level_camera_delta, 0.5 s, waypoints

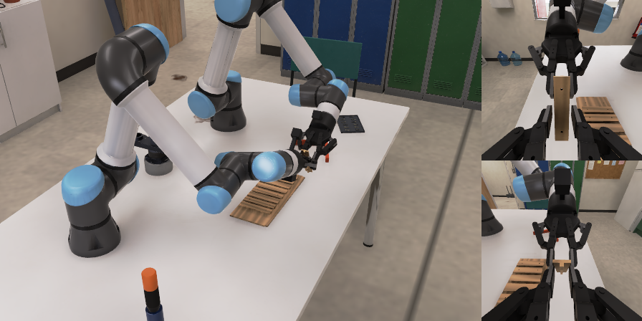R 172 818 1347, 42 42 81, 89 -2 -45, 22. L 198 835 1398, -41 43 -80, -89 1 46, 30. Camera 1013, -1 52 85, 100 2 0

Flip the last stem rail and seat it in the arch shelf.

R500500500500500500515 L500500500500500500487
